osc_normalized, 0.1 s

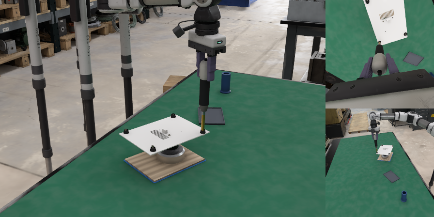R 737 -390 282, 1 0 -100, -87 49 0, 35. Base. Camera 1156 -1437 670, -43 81 -40, 88 47 -1

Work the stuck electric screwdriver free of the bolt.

[0.001, 0.006, -0.006, 0.000, 0.000, 0.000, 0.55, 0.000, 0.000, 0.000]
